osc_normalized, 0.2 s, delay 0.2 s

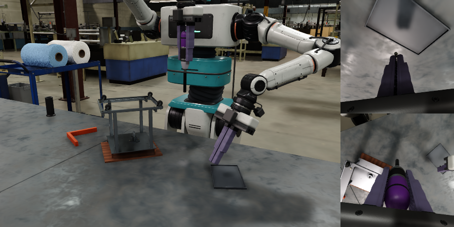R 347 86 357, -1 0 -100, 42 91 0, 32. L 489 268 65, 38 -29 -88, 37 92 -14, 2. Base. Camera 1268 562 459, -83 -48 -29, -50 86 0

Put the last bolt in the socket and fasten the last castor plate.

[0.000, 0.000, 0.000, 0.000, 0.000, 0.000, 0.64, -0.146, -0.156, 0.137, -0.246, 0.310, 0.316, 1.00, 0.000, 0.000, 0.000]
